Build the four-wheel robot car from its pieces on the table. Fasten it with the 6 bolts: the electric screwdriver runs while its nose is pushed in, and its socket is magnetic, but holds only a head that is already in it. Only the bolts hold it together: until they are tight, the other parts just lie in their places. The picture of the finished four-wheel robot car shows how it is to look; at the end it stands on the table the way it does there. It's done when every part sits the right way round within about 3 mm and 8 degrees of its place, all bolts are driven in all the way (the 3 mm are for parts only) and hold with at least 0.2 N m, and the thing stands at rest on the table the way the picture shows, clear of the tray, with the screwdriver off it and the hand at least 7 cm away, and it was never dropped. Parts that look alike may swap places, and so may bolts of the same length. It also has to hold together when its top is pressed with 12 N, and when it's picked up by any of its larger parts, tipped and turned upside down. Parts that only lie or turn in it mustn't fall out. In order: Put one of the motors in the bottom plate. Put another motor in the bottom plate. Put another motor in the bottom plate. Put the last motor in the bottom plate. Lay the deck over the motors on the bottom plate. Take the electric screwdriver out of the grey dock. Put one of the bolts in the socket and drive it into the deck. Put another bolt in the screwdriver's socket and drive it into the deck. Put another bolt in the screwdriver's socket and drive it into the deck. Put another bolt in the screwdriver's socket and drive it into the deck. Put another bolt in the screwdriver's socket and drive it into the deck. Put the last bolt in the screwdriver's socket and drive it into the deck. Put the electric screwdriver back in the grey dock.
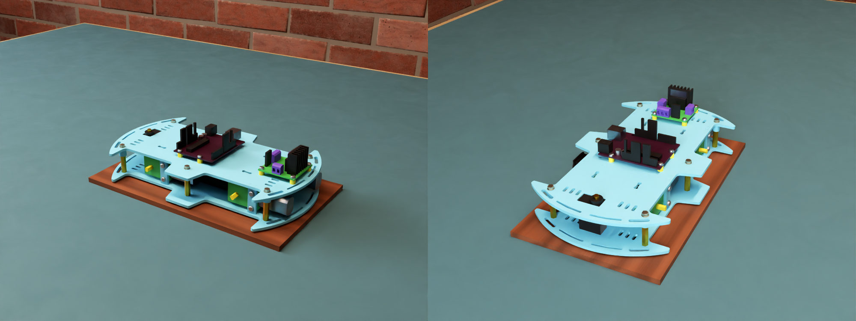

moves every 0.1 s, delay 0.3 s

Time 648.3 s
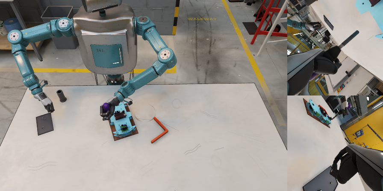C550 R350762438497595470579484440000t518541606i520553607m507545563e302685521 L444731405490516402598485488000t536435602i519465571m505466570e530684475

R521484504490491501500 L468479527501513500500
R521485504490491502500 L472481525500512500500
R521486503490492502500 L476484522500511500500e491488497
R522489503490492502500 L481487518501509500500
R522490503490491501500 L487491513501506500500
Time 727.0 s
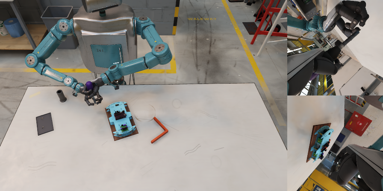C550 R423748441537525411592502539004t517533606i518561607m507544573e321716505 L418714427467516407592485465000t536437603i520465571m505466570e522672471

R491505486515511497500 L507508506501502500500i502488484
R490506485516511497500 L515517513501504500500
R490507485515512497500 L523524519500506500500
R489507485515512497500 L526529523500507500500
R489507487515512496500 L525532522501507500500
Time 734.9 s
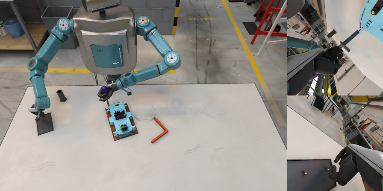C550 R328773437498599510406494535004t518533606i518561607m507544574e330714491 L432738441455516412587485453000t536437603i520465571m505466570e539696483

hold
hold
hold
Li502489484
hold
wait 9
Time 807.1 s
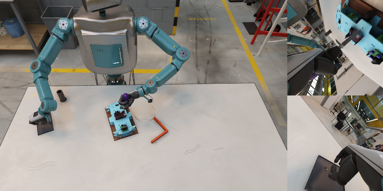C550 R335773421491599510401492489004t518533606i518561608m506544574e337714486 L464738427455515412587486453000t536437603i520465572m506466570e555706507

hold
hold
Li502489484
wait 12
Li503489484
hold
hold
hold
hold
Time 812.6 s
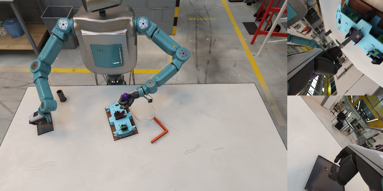C550 R335773421491599510401492488004t518533606i518561608m506544574e337714486 L464738427455515412587486453000t536437603i520465571m505466570e555706507

hold
L500500500
L499502500i502489484
L499504499
L499504499
L500503500
hold
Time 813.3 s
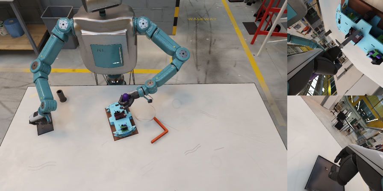C550 R335773421491599510401492488004t518533606i518561608m506544574e337714486 L464738427455515412587486453000t536437603i520465571m506466570e555707507

L500501500
hold
L500501500
L501501500
Li501488484
L500501501
L499501502
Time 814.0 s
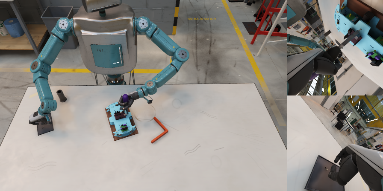C550 R335773421491599510401492488004t518533606i518561608m506544574e337714486 L464740427455515412587486453000t536437603i520465571m506466570e554708506

L499500499
L500500497
L502500499
L503501502i502489484
L499500502
L496500500
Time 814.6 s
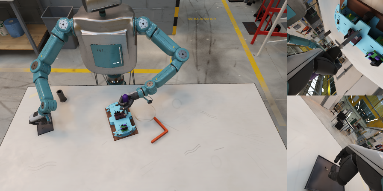C550 R335773421491599510401492488004t518533606i518561608m506544574e337714486 L464740427455516412587486453000t536437603i519465571m505466570e554708506

L499498498
L503499498i503488484
L502499500
L499500502
hold
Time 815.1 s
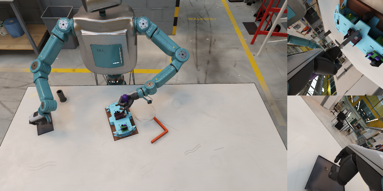C550 R335773421491599510401492488004t518533606i518561608m506544574e337714486 L464740427455516412587486453000t536437603i519465571m505466570e554708506

L500501501
hold
hold
L500500500
hold
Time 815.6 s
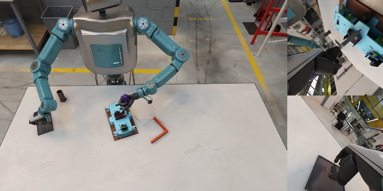C550 R335773421491599510401492488004t518533606i518561608m506544574e337714486 L464740427455515412587486453000t536437603i520465571m506466570e554708507

Li502488484
L500501500
L500503500
L500503500
L500503500
L500504500
L500504501
L500504501
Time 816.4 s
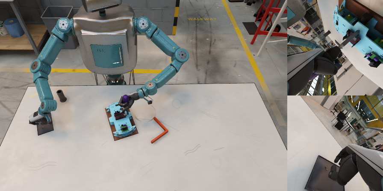C550 R335773421491599510401492488004t518533606i518561608m506544574e337714486 L464741427455515412587486453000t536437603i520465571m505466570e554709507

hold
L500504500
L500504500
hold
L500504501
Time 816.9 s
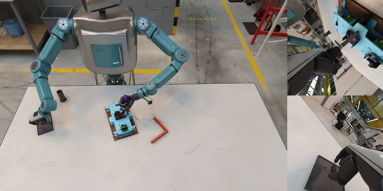C550 R335773421491599510401492488004t518533606i518561608m506544574e337714486 L464742427455516412587486453000t536437603i520465571m505466570e553709507

hold
L500504501
hold
L501504501
hold
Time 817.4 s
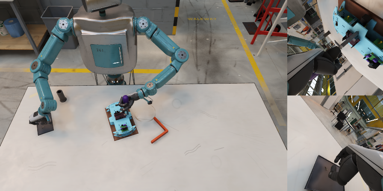C550 R335773421491599510401492488004t518533606i518561608m506544574e337714486 L464742427455516412587486453000t536437603i520465571m505466570e553709507

L500505500
hold
L500504501
hold
L501504501
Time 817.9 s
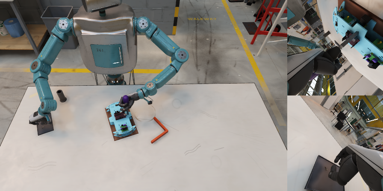C550 R335773421491599510401492488004t518533606i518561608m506544574e337714486 L464743427455516412587486453000t536437603i520465571m505466570e553709507

hold
hold
L500505500
hold
hold
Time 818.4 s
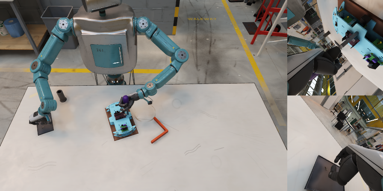C550 R335773421491599510401492488004t518533606i518561608m506544574e337714486 L464743427455516412587486453000t536437603i520465571m505466570e553709507

R500500499
hold
hold
R500500500
L501505501i502488485
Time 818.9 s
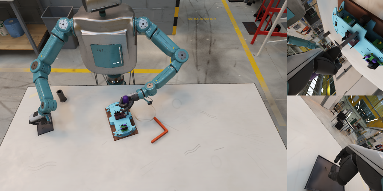C550 R335773421491599510401492488004t518533606i518561608m506544574e337714486 L464743427455517412587486453000t536437603i520465571m505466570e553709506

Lm500490487
hold
hold
hold
hold
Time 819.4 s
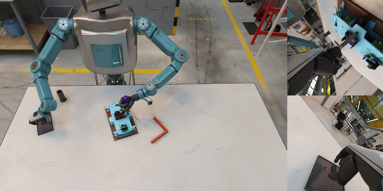C550 R335773421491599510401492488004t518533606i518561608m506544574e337714486 L464743427455517412587486453000t536437603i519465571m505466570e553710507

hold
hold
L500505501
hold
hold
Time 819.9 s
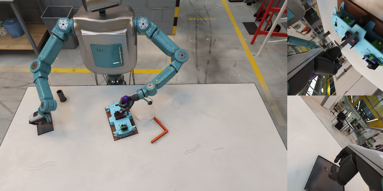C550 R335773421491599510401492488004t518533606i518561608m506544574e337714486 L464743427455517412587486453000t536437603i519465571m505466570e553710507

Lm501490487
hold
hold
hold
hold
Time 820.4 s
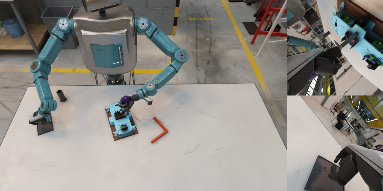C550 R335773421491599510401492488004t518533606i518561608m506544574e337714486 L464743427455517412587486453000t536437603i519465571m505466570e553710507

hold
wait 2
L501502501499497500500
L502500500499495500500
L502499500
L501498501500499501500
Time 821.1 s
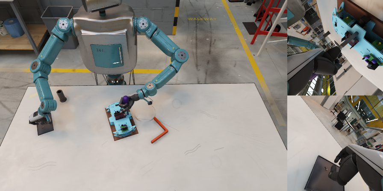C550 R335773421491599510401492488004t518533606i518561608m506544574e337714486 L464743427455517412587486453000t536437603i519465571m506466570e553710507

L500495501i503489484
L500491500
L500490501
L500493501
L500497500i502489484
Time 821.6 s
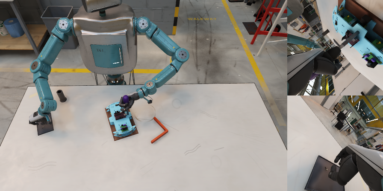C550 R335773421491599510401492488004t518533606i518561608m506544574e337714486 L465742427459516410589486456000t536437603i520465572m506466570e554709507

Lm500490487
hold
hold
Lm499490487
hold
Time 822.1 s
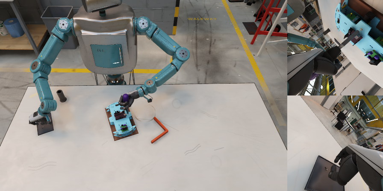C550 R335773421491599510401492488004t518533606i518561608m506544574e337714486 L465739427459516410589486457000t536437603i520465571m506466570e555707507

hold
hold
Li501489484
hold
hold
hold
hold
Li502489484m501491487
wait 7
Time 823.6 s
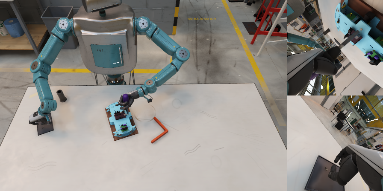C550 R335773421491599510401492488004t518533606i518561608m506544574e337714486 L465739427459516410589486457000t536437603i520465571m506466570e555707507

hold
Li502489484
hold
hold
hold
Lm500491487
hold
hold
hold
hold
hold
hold
hold
hold
hold
Li503489483
hold
hold
Lm499491487
hold
hold
Li502489484
hold
hold
hold
Lm500491486
hold
hold
hold
hold
Lm501490487
Li501489484
hold
hold
hold
hold
hold
Li502489484
Lm500490487
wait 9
Lm499490487
hold
hold
hold
hold
Lm500490487
hold
hold
Lm501490487
hold
hold
Li503489484
hold
hold
hold
hold
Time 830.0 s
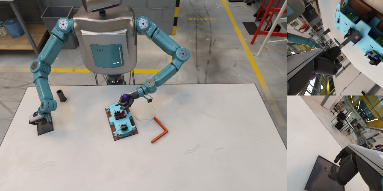C550 R335773421491599510401492488004t518533606i518561608m506544574e337714486 L465739427459516410589486457000t536438603i520465571m506466570e555707507

Li502489484
hold
hold
hold
Lm499490487
hold
hold
hold
Li501488484
hold
hold
hold
Lm501491487
hold
Li502489484
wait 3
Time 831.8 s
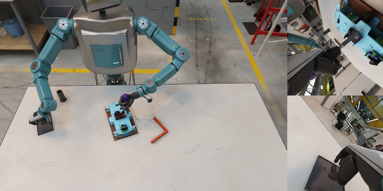C550 R335773421491599510401492488004t518533606i518561608m506544574e337714486 L465739427459516410589486457000t536438603i519465571m506466570e555707507

hold
Li502489484
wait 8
Li503489484m500490487
hold
hold
hold
hold
hold
Li502488484
hold
hold
hold
hold
Lm499490487
hold
hold
Li502488484
hold
hold
hold
Lm500490487
hold
hold
Lm501490487
hold
hold
hold
Li501488484
hold
hold
hold
hold
hold
Li502488484m500491487
hold
hold
hold
hold
hold
hold
hold
Li503488484
R500502500
R500509501
R500517501
R500520500500499500500 Lm499490487
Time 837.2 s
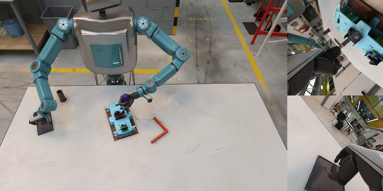C550 R335773421491599510401492488004t518533606i518561608m506544574e337714486 L465739427459516410589486457000t536438603i519465571m506466570e555707507

R500519500
R500515500
R500510500
Li502488484
hold
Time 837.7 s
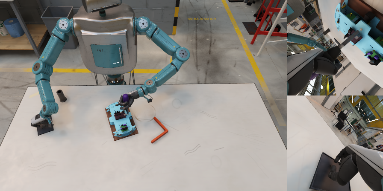C550 R335780421491599510401493488004t518533606i518561608m506544574e339717486 L465739427459516410589486457000t536438603i520465571m505466570e555707507

R500500500
Lm500490487
hold
R500501500
R500502500
R500503500 Lm501490487
hold
R500502500
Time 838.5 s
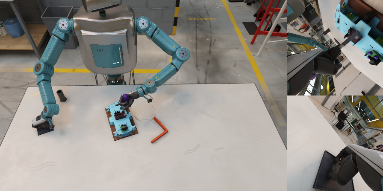C550 R335783421491599510401492488004t518533606i518561608m506544574e341718486 L465739427459516410589486457000t536438603i520465571m505466570e555707507

Rt500501501i500499500
Rt500501500i500498499
Rt500503499i500496498m500500498
Rt501505498i501495498m500500497
Rt501505498i501496498m500500497
R500500500i501497499m500500497
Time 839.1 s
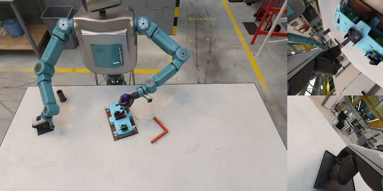C550 R335784421491599509401493488003t517534606i518560608m506544574e341718486 L465739427459516410589486457000t536438603i520465571m506466570e555707507

Rt500502499i500498499m500500497
Rt500502500i500498500m500500497 Lm500491487
Ri500498500m500500497
Rm500500497 Li501488484
Rm500500497
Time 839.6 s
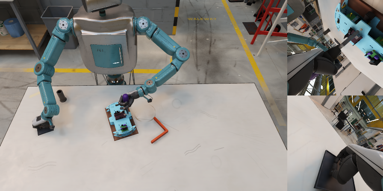C550 R335784421491599510401492488000t518540604i519555605m506544569e341718486 L465739427459516410589486457000t536438603i520465571m506466570e555707507

Rt500501500i500499500m500500497 Lm499490487
R500501500t500503499i500498499
Ri500497499m500501498
Rt500503499
Li502488484
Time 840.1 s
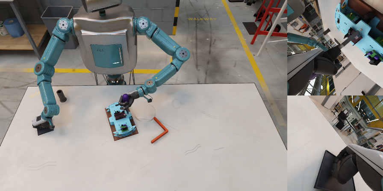C550 R335784420491599510401492488000t518540604i519554606m506544565e341718486 L465739427459516410589486457000t536438603i519465571m505466570e555707507

Lm501491487
Ri501496499
Li503488484
Rt501504499
hold
Ri500496498
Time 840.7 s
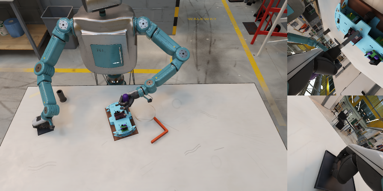C550 R335784420491599510401492488000t518541604i519554606m506545563e341718486 L465739427459516410589486457000t536438603i519465571m505466570e555707507

Rt500504498
R500500501
R500499501
hold
R500498500
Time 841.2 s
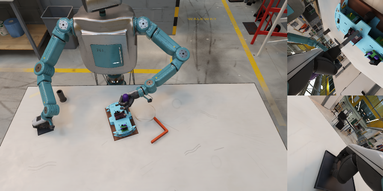C550 R335784420491599509401492488000t518541605i519554607m506545563e341718486 L465739427459516410589486457000t536438603i520465571m506466570e555707507

R500495500
R500493499
R499490500
R499488500
R499486500 Li502488485
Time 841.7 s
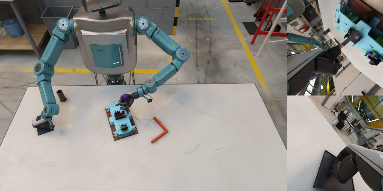C550 R335783421491599510401492488000t518541605i519554607m506545563e340718486 L465739427459516410589486457000t536438603i520465571m506466570e555707507

R500485500
R500485500 Lm499490487
R500488500
R500493500
hold
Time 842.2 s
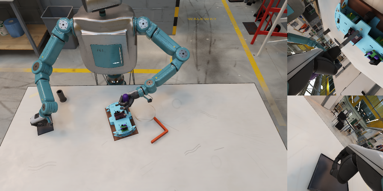C550 R335776421491599510401492488000t518541605i519554607m506545563e338716486 L465739427459516410589486457000t536438603i520465572m506466570e555707507

hold
Lm500491487
hold
R502499501501497498500 L494497500i501489484
R505498501503493496500 L485492501
R505497501505490495500 L475486501501501500500
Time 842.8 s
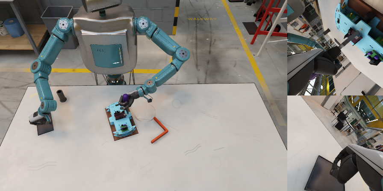C550 R335773421491599510401492488000t518541605i519554607m506545563e337715486 L465739427459516410589486457000t536438603i520465572m505466570e555707507

R505497501505489495500 L468482502m501491487
R506497501505489494500 L464481502501501500500
R507498501505489494500 L462480502i502489484
R506498501505489494500 L461480502500502499500
R506498501505489495500 L460480502
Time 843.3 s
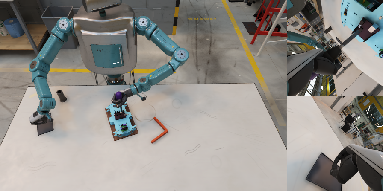C550 R338772421496599515404501473000t518541605i519554607m506545563e335714487 L453733427458516411589486456000t536437603i519465572m505466570e552702499

R506498501505490495500 L460480503
R507498501505490494500 L461479503501501500500
R507498501505489494500 L464480503501502500500
R507498501505489495500 L467483502
R507498501505489495500e496494499 L472486502i502489484
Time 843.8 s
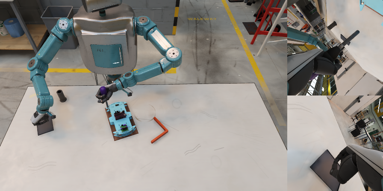C550 R341771422502597525412513455000t518541605i519554607m506545563e332713488 L432723428456515411588486454000t536437603i519465572m506466570e540689482

R506498501505489494500 L478489502
R506498502505490494500 L486492501
R507499502505490494500 L494496501501501500500m500491486
R507499501505489495500
R507499500505489495500 L501499500
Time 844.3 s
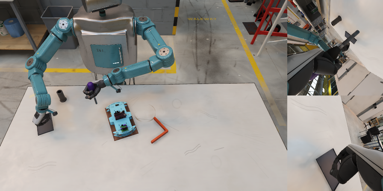C550 R345770423505594535424527440000t518541605i519554607m506545563e330710488 L417715428455515412587486453000t536437603i520465572m506466570e527680473

R507498501505489494500
R507498501505490494500
R506498501505490495500
R507499501505489495500
R507498501505489494500 Lm499490487
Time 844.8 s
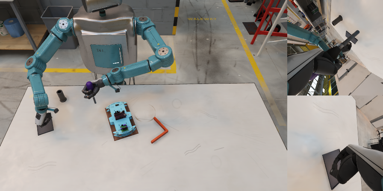C550 R349769424507589545440539430000t518541605i519554607m506545563e331709487 L416715428454516413587486452000t536437603i520465571m506466570e526679472

R507498501505489494500
R507498501505489495500
R507499501505489495500
R507499502504489495500
R508498502504489494500 Li503489484
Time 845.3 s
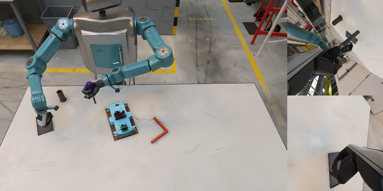C550 R352768425505584554460551424000t518541605i519554607m506545563e332709486 L416715428454516413587486452000t536437603i519465571m505466570e526679472

R508498501503489494500 Lm500491487
R508498501502489494500
R507498502502489494500
R507498502501489494500
R508498502500489494500
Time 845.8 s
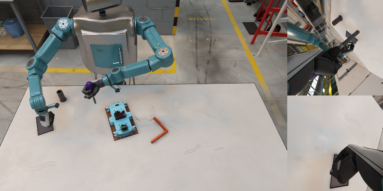C550 R356767426501580561481560422000t518541605i519554607m506545563e334708484 L416715428454516413587486452000t536438603i520465571m505466570e526679472

R508498502500489494500 Lm500490487
R508498502500489493500
R508498503499489493500 Li502489484
R508498503498489494500
R508498503498489494500
